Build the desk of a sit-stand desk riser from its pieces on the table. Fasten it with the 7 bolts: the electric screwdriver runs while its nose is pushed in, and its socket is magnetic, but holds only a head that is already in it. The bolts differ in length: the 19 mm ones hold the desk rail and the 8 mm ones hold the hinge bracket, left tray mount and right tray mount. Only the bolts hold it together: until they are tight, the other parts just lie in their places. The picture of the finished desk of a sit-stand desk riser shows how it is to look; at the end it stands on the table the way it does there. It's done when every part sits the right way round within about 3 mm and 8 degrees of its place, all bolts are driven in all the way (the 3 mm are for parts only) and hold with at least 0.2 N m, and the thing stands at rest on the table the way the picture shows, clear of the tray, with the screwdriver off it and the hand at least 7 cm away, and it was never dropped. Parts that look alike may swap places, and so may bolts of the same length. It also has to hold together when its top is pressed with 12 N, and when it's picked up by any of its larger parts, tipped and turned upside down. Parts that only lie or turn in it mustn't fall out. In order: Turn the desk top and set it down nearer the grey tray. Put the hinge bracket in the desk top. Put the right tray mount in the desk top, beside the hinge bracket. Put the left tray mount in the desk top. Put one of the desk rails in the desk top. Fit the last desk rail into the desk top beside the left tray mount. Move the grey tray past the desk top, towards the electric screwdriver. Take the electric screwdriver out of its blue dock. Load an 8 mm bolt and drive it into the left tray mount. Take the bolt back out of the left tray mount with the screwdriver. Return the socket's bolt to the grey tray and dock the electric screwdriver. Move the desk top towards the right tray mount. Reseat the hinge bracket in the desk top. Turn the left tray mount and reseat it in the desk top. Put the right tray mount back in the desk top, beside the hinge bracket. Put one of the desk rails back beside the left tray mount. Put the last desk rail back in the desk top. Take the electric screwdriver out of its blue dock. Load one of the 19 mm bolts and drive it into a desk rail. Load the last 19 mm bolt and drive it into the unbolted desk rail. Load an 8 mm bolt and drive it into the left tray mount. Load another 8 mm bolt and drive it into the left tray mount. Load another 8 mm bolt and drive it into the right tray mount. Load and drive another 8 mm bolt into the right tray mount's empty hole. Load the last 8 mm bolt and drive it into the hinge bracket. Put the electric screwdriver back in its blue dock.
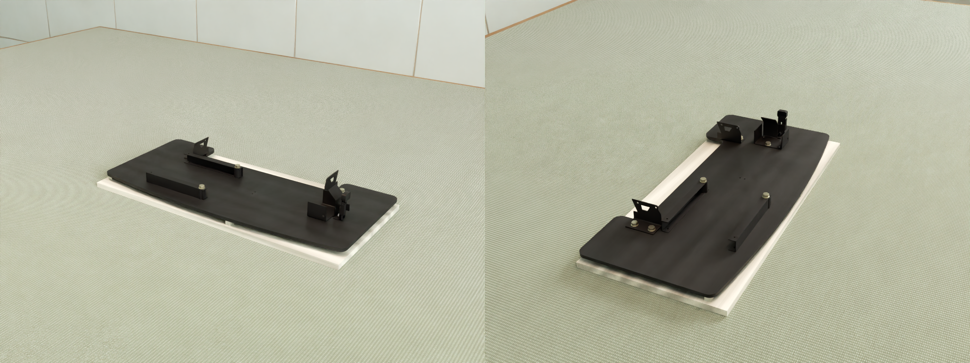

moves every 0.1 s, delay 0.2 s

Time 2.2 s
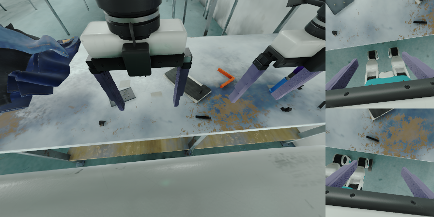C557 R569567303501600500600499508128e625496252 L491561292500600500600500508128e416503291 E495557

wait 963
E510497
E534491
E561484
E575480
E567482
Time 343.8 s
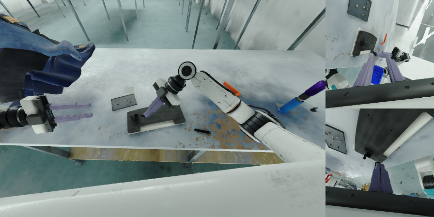C554 R480611320440576476556518419000e577582293 L424593317590527533509413548035e365557222 E494554

R493507497520477488500
R493507498520477488500
R493507498520477488500
R493506499520477488500
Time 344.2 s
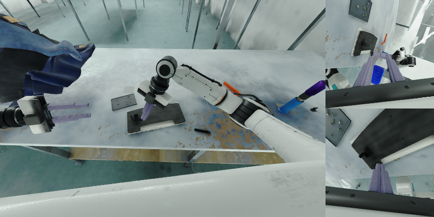C554 R477614319464592485584525451000e567574300 L424593317590527533509413549035e365557222 E494554

R492506499520477488500
R491505500519478488500
R492505500518479488500e478484505
R494503500515483491500
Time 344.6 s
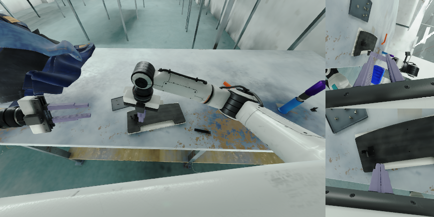C554 R474617318482598502597518486000e556568304 L424593317590527533509413549035e365557222 E494554

R495502500510488494500
R497501500505494497500
R499500500
hold
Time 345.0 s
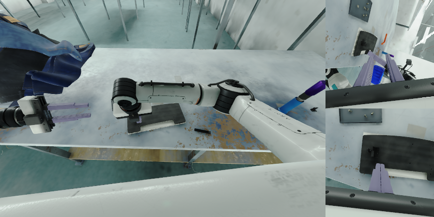C554 R470619318495597525598500519000e548563306 L424593317590527533509413549035e365557222 E494554

hold
hold
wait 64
R500503500
R500509500
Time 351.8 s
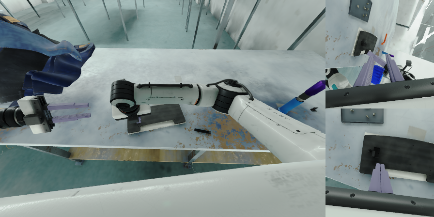C554 R470619318495596526598499520000e548563306 L424593317590527533509413549035e365557222 E494554

R500514500
R500514500
R501510500
R501506500
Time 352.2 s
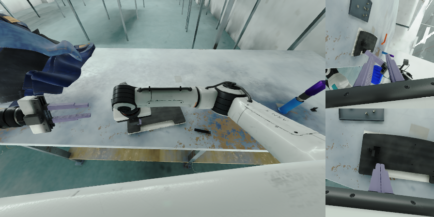C554 R470623318495597526598499521000e548564305 L424593317590527533509413549035e365557222 E494554

R500503500
R500502500
R500502500
R500502500
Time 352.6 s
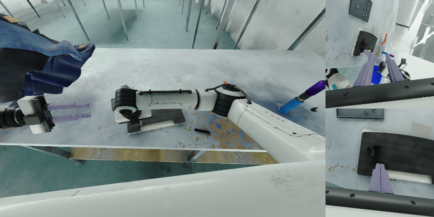C554 R470625318495596526598499520000e549566304 L424593317590527533509413549035e365557222 E494554

R500502500
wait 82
R500502500500501500514
R500502500500501500509
R500502500500500500500
hold
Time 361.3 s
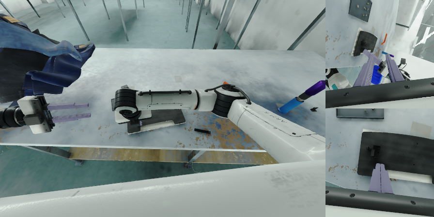C554 R470626318495596526598500520000e548566304 L424593317590527533509413549035e365557222 E494554

hold
R500501501
hold
R500497499
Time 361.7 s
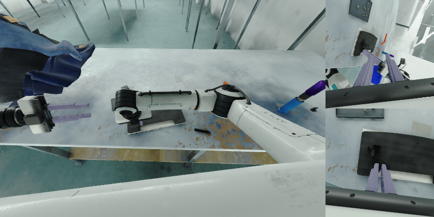C554 R470626318495596526598500520008e548566304 L424593317590527533509413549035e365557222 E494554

R500493498
R500489497
R501486496
R502480494
R502473493
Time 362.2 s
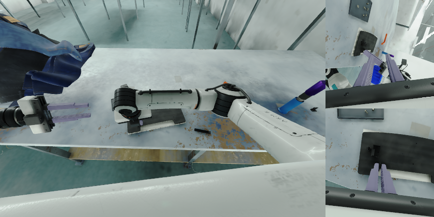C554 R470623318495596526598500520008e548565305 L424593317590527533509413549035e365557222 E494554

R502474494
R501481494e498489504
R501490497
R500497499
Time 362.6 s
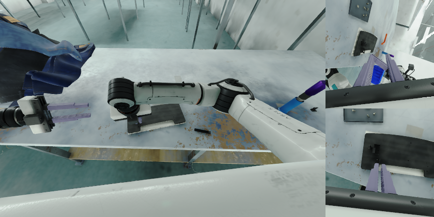C554 R471613315495596526598500520008e548562306 L424593317590527533509413549035e365557222 E494554

hold
hold
hold
hold
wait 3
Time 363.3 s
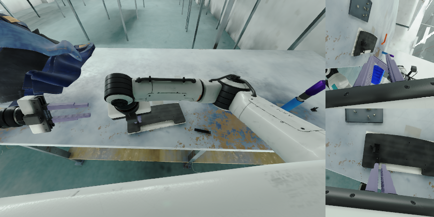C554 R471610314495596526598500520008e548559307 L424593317590527533509413549035e365557222 E494554

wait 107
L500494499e501501498
L501485499
L501475499e499497496
L499465501e499499496
R500499500 L499460501e500499498
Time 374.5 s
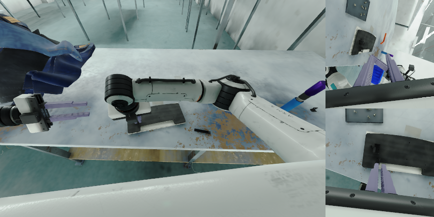C554 R471611314495596526598500520008e548560307 L424589316590527533509413549035e365557221 E494554

L500458500e500500500
L500459500e501504502
L501462499e502507504
L501470499e503508505
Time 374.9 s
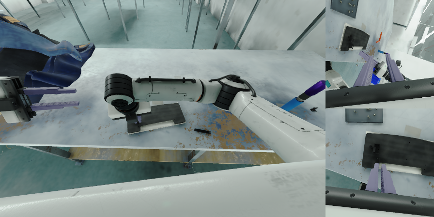C554 R471610314495596526598499520008e548559307 L424571317590528533509413549035e365556220 E494554

L501480499
L501489500
hold
hold
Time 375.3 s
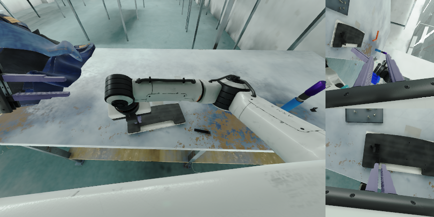C554 R471611314495596526598500520008e548560307 L424560316590528533509413549035e365558221 E494554

hold
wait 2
B500500499
R501500500 L501500501 B500500495
R504500501500501500500 L504500503500501500500 B500500489
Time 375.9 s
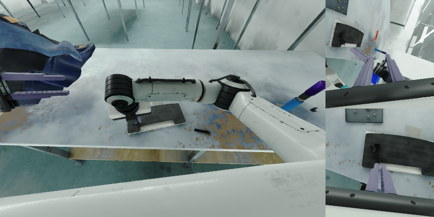C554 R471611314495596526598500520008e548560307 L424559316590527533509413549035e365558221 E494554

R507500502500502500500 L507500505500502500500 B500500482
R509500503500503500500 L509500507500503500500 B500500476
R510500503500503500500 L510500507500503500500e504511516 B500500470
R510500503500503500500 L510500507500503500500 B500500464
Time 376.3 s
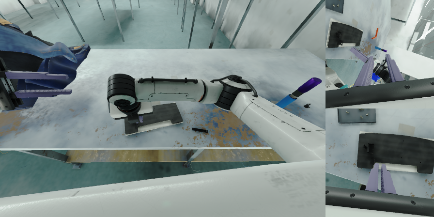C554 R473611314496596526598499519008e549560307 L426559317591527531510413548035e365558224 E494554

R510500502500503500500 L510500507500502500500 B500500458
R509500502500502500500 L510500507500502500500 B500500453
R508500502500502500500 L509500506500502500500e506510514 B500500448
R508501502499503500500 L508500506500502500500 B500500443
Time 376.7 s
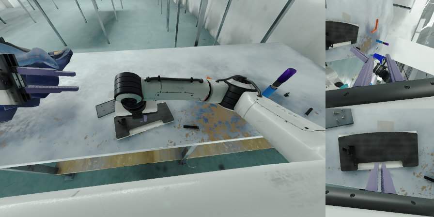C554 R478611316497596527599500514008e551560308 L431559321592527527512413548035e367562228 E494554

R508501502 L508500505500502500500 B500500439
R508500501500502500500 L508500505500502500500 B500500435
R507500501 L507500505 B500500431
R506500501500502500500 L507500504500501500500 B500500428
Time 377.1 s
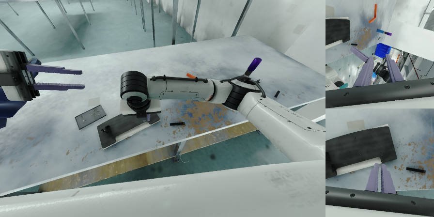C554 R481611316497597526599500511008e556561307 L434559323593527523513413548035e370566236 E494554

R506500501500502500500 L507500503500502500500e505507510 B500500425
R506500501 L505499504 B500500422
R505499501500501500500 L505500503500501500500 B500500420
R504499501500502500500 L505500502 B500500418
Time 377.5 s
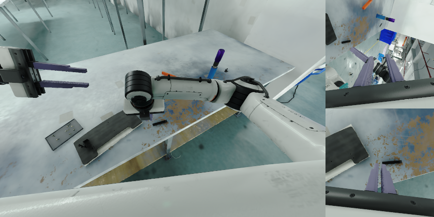C554 R484611317498597526600500508008e556561309 L437559325594527520515413547035e371567237 E494554

R503500500 L504503501500501500500 B500500417
R502500500 L502504500 B500500417
R501500500 L501503500499500500500 B500500417
R501500500 B500500417
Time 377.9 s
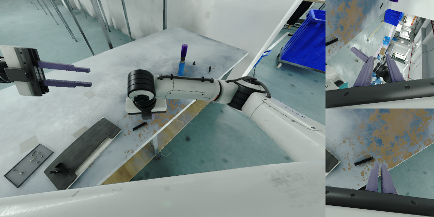C554 R486610317498597526600500506008e557561309 L439560326594527519516413547035e372569239 E494554

B500500417
R500500500 L499499500 B500500418
R498500500 L498497500501499500500 B500500421
R497500500 L497495500502499500500 B500500423
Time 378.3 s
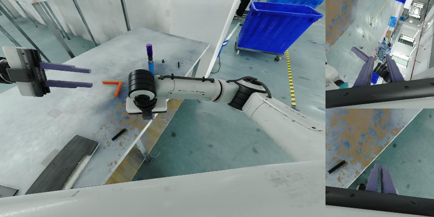C554 R486610317498597526600500506008e557561309 L439560326594527518516414548035e372569239 E494554

R496500499500499499500 L496497499 B500500426
R496500499 L496499498500499500500 B500500429
R496500499500499500500 L495500497500498500500 B500500432
R496500499501498500500 L495500496500498500500 B500500436
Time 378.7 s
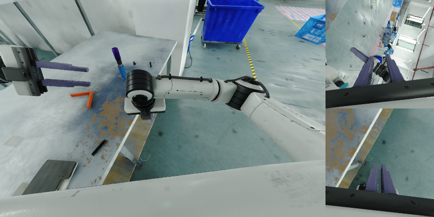C554 R484610317499597526600499507008e556561309 L438559326594527519515413547035e372568239 E494554

R495500499 L495500496500498500500 B500500440
R493500499500498500500 L493500496500498500500 B500500445
R493500499 L492500495500498500500 B500500450
R492500498500498500500 L492500495500498500500 B500500455
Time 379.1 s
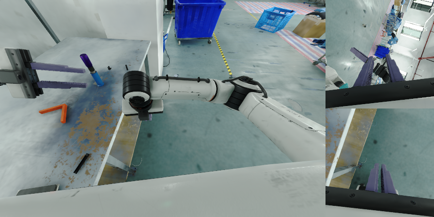C554 R482610317498596527600499509008e555561308 L436559324594527522514413547035e371567237 E494554

R492500498500498500500 L492500495500498500500 B500500460
R492500498500497500500 L491500494500498500500 B500500466
R491500498500497500500 L490500494500497500500e495492485 B500500472
R490500498500498500500 L490500494500497500500 B500500478
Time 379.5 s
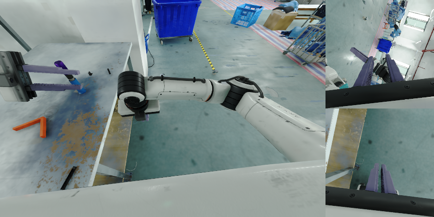C554 R479610316497596526599499512008e554561307 L433559322593527525513413548035e369566235 E494554

R490500498500498500500 L490500493500497500500 B500500484
R491500497500497500500 L490500493500497500500e495491484 B500500491
R491499497500497500500 L490499492500498500500 B501500497
R491500497500497500500 L491500493500498500500e496491486 B507500500
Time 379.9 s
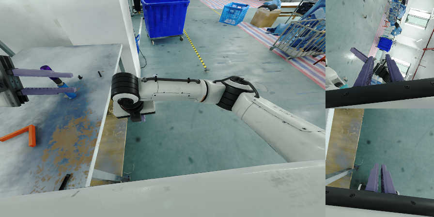C554 R475611315496597526599499516008e551561307 L428559319592527530510413548035e367563228 E494554

R493500498 L493501495500498500500 B518500500
R497501501500499500500 L496501499 B530500500
R499501502 L499501501 B540500500
R499501501 Le499495498 B549500500
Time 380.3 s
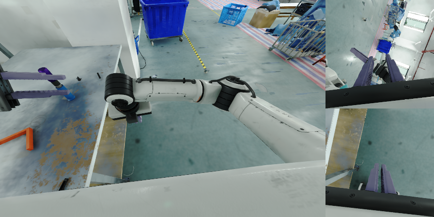C554 R472610314496596526598499520008e548560305 L424559317590527533509413548035e366559221 E494554

L500500500 B556500499
B561500499
B563500500
B564500500
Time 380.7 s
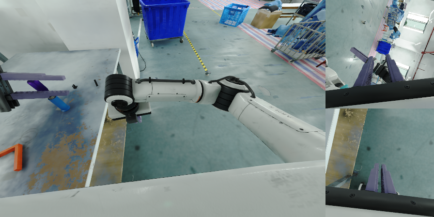C554 R471611314495596526598499520008e548560303 L424559316591527532509413549035e366558218 E494554

B562500500
B558500500
B551500500
B543500500
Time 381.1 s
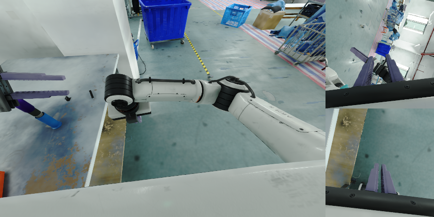C554 R471611314495597526598499520008e548560303 L424559316591528532509413549035e366558218 E494554

B534500500
B523500500
B511500500
L500499498
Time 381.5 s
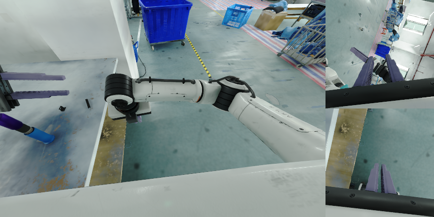C554 R471611314495597526598499520008e548560305 L424559316591528532509413549035e366558220 E494554

hold
hold
hold
hold
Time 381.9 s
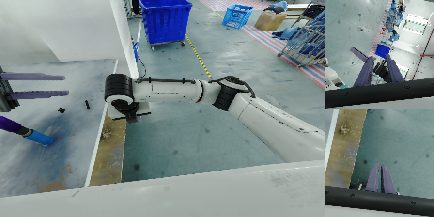C554 R471611314495596526598499520008e548560307 L424559316591527532509413549035e365558222 E494554

hold
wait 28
L495506502500501503500
L487513504501502507505
L478521508502503513500
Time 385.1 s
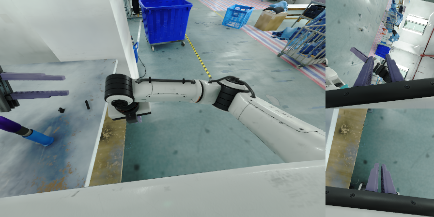C554 R471611314495596526598499520008e548560306 L424559316591527532509413549035e365558222 E494554

L470529511502505518503
L464532513502505520500
L462532513503505520500
L461532512503506521500
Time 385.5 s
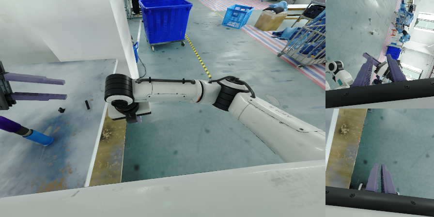C554 R471611314495596526598499520008e548560306 L417566319587540529524414546040e365557228 E494554

L461532512502506522504
L462532513502505522500
L462532513503505522505
L462532513503505522500
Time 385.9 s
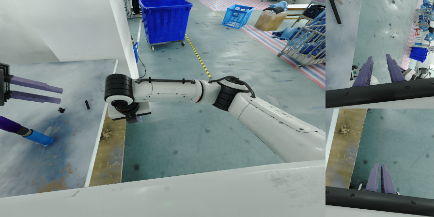C554 R471611314495596526598499520008e548560306 L398582325571566524556426538038e367558239 E494554

L462532514503505522500
L461531514503505522500
L459531515503505521500
L459531515503506521500
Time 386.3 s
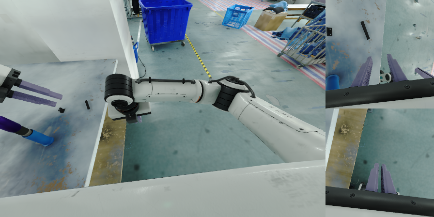C554 R471611314495596526598499520008e548560306 L382596331549585522579447530043e369557247 E494554

L460530514504506522500
L461529514504505522500
L462529514503505521500
L468523513503504517500
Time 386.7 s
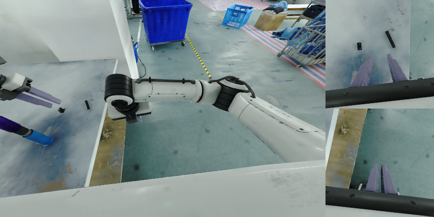C554 R471611314495596526598499520008e548560306 L364609337522595523594473520043e371558251 E494554

L477516510502503512500
L487509505501502508500
hold
L500501500
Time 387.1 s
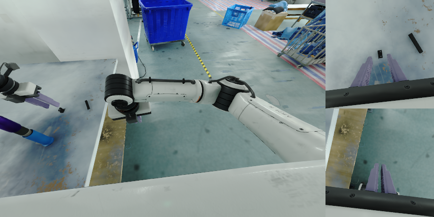C554 R471611314495596526598499520008e548560306 L351619342502597525599495513043e373559254 E494554

L500501500501499500500
hold
hold
hold
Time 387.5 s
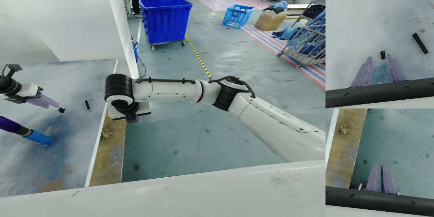C554 R471611314495596526598499520008e548560306 L349620343497597526599500513043e373560254 E494554

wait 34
L500500500500500500470
L502506500
L504515501
L503517502
L501514502
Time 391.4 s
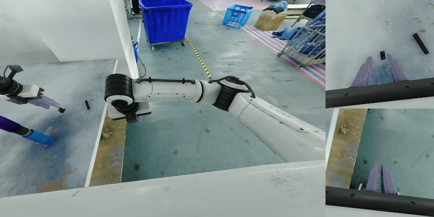C554 R471611314495596526598499520008e548560306 L350622343497597526599500513043e373560254 E494554

L500511502
L499510503
L500509503
L501508503
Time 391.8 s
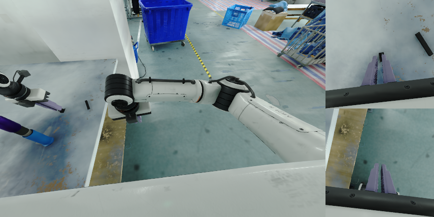C554 R471611314495596526598499520008e548560306 L350628344497597526599500513013e375563255 E494554

L499507502
L499506502
L500504502
L500501501
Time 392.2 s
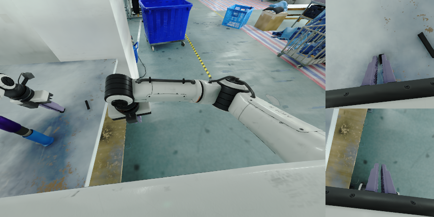C554 R471611314495596526598499520008e548560306 L350632345497597526599500513013e376564256 E494554

hold
L500500500500500500487
L500500500
hold
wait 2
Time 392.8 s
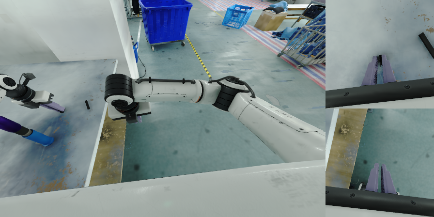C554 R471611314495596526598499520008e548560306 L350633345497597526599500513013e377564257 E494554

hold
hold
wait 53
R507499500 L500493499
R516498500 L501483497
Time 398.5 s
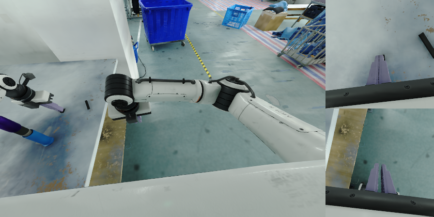C554 R471611314495596526598499520008e548560306 L350633345497597526599500513000e377564257 E494554

R529497500e528491506 L505471497
R539495501e539486507 L510463498e491486494
R545494501 L519461499
R547494499 L527464498
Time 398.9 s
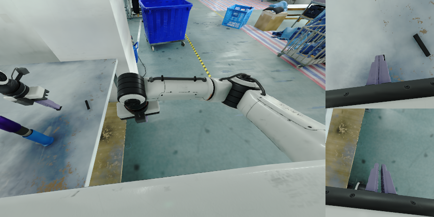C554 R481610314495596526598499520008e555559308 L352623344497596526599500513000e375562255 E494554

R547495501 L532466496
R546495503 L534465496
R546495503e546492489 L534466497500499499500
R545494502 L534467497
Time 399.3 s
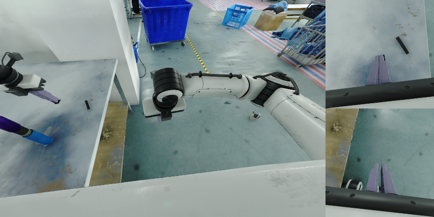C554 R501607314495596526598500520008e575557307 L364607343496596526599500513000e372557252 E494554

R545494502 L535470496
R546495502 L538474497
R546496502 L542479497
R546496502 L545483496
